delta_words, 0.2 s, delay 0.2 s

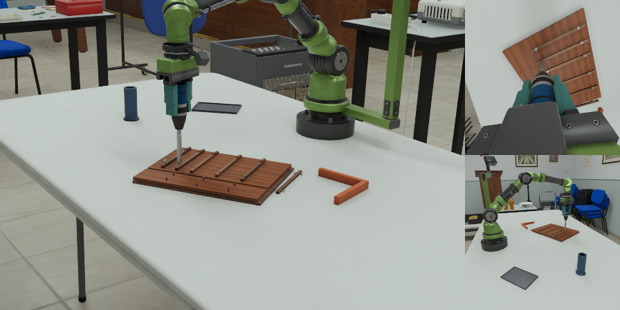R -119 433 1550, 0 100 0, 60 0 80, 37. Camera 598, 1 33 94, 100 -2 0

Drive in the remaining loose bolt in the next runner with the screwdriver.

R left 3 up 14 away 2 tipaway 0 close 37
